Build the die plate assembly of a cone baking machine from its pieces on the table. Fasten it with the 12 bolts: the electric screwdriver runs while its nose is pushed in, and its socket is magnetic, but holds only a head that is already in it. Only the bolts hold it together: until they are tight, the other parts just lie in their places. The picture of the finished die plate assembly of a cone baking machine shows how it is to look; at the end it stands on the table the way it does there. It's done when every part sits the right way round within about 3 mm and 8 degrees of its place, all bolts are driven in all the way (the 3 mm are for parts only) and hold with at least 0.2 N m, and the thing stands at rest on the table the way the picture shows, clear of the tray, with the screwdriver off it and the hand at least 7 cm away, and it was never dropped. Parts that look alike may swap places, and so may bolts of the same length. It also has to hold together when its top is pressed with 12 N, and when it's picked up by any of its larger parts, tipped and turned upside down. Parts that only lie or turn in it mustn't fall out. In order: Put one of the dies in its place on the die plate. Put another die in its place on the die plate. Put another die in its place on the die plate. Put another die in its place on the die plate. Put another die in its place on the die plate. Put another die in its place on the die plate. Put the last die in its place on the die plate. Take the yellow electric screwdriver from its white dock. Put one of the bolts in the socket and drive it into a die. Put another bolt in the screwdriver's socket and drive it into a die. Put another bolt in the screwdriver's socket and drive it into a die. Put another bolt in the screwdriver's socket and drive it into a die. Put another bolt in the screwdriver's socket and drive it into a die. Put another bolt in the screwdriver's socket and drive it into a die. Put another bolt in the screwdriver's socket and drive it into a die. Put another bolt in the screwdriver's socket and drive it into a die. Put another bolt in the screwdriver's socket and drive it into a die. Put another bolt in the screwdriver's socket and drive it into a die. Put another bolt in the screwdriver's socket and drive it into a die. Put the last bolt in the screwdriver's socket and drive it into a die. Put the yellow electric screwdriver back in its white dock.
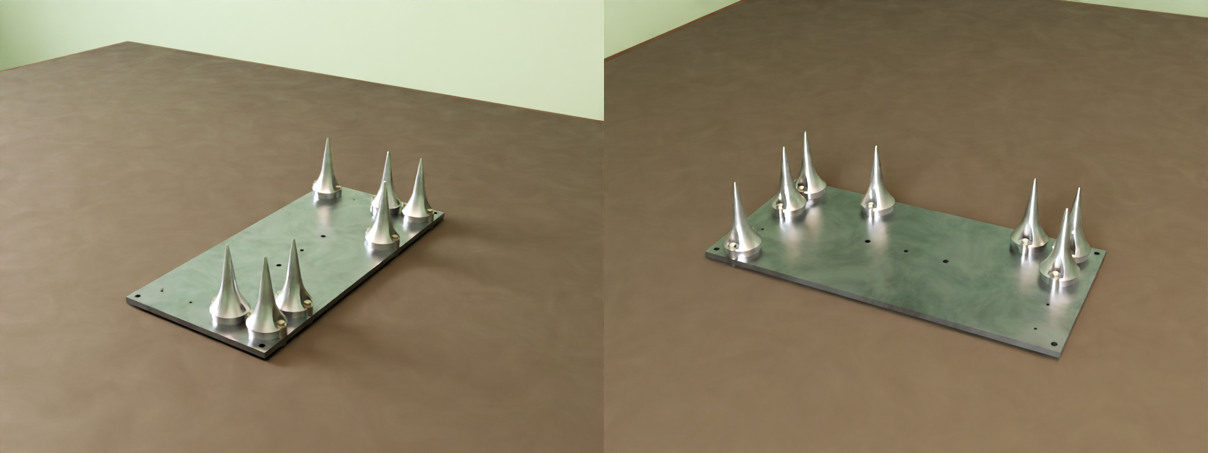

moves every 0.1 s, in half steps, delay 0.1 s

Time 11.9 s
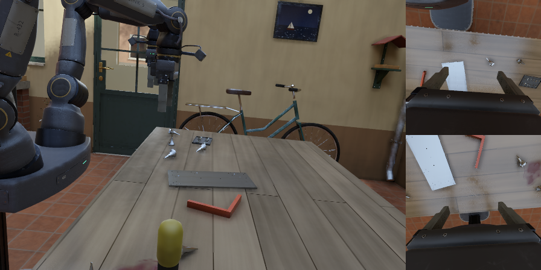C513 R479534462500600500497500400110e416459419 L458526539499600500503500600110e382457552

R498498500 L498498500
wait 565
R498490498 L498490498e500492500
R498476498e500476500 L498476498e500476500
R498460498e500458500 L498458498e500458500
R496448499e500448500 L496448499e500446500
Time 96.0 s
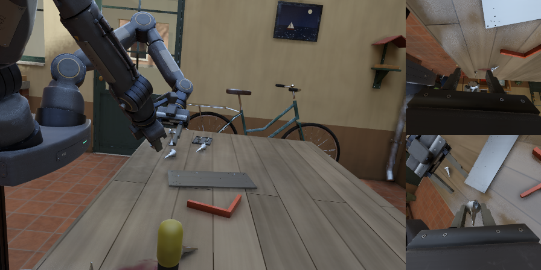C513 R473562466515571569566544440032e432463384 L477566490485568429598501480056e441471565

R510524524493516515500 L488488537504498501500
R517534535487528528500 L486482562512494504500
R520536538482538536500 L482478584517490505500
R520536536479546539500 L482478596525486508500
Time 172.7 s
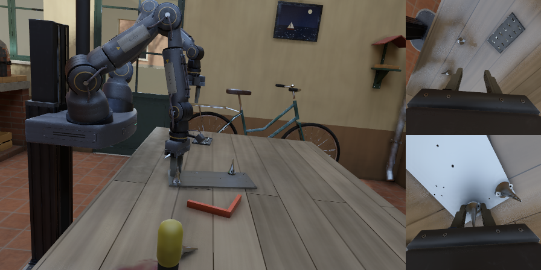C513 R487602510499600500462500407032e470468522 L493548613499600500588501548048e434446642

hold
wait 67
R498500500500500498514
R498500500500500498507
hold
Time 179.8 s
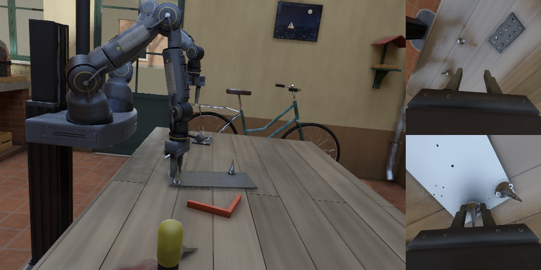C513 R487602510500600500462500407032e470468521 L493548613499600500588501548048e434446642

hold
hold
hold
R500498500 L498500498500502500503
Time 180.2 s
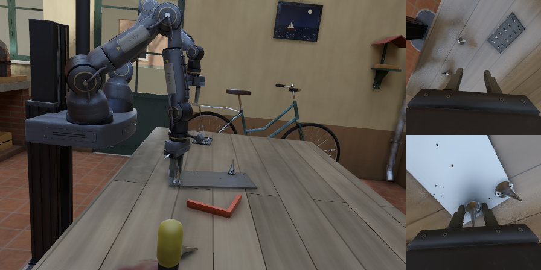C513 R487602510500600500462500407039e470468521 L493548614499600500588501548048e434446642

R500484500 L492512485500506500500
R500464500 L487528467500514500500
R498444500 L480546448500530500497
R496432499 L477560433500546500500e560524496
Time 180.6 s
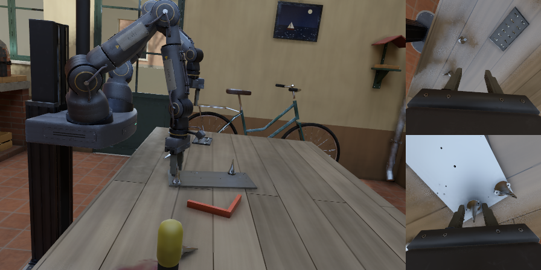C513 R488595510500600500462500407039e465463523 L491554608499600500593501538051e439448642

R498428500 L472568426500558498500
R498426498 L472570422500568498500
R498438489e455466513 L476564427500570500505
R498448477 L477562429500570500500
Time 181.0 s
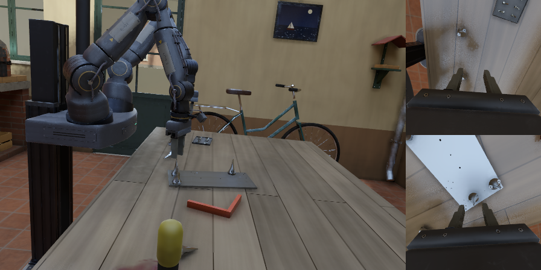C513 R487581510500600500462500407039e454453526 L486568592499600501600501492045e454455638

R498444465 L477564429500570500500
R497432457 L473568429500568500500
R498424451 L473566431498558498500e570554445
R499420447 L476562437498548498500
